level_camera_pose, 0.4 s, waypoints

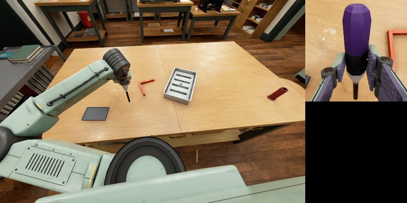R -169 412 444, -19 83 52, 94 0 34, 30. Base. Head -8 54. Camera 1338, 0 81 59, 100 0 0
R458603361481583552594500534030 B500500500 E500500

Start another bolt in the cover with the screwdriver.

R496593363475557578595500530000
